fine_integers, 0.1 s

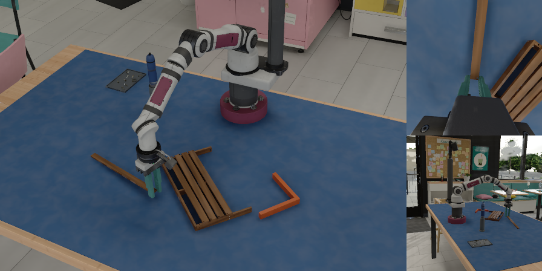R 520 -55 30, -2 -2 -100, -97 26 1, 18. Camera 1446 665 1130, -68 -40 -61, -46 88 -6
52010,-5463,3032,18997,-24733,31,1805

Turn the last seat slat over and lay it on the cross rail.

52169,-5351,1460,19012,-24898,26,3208
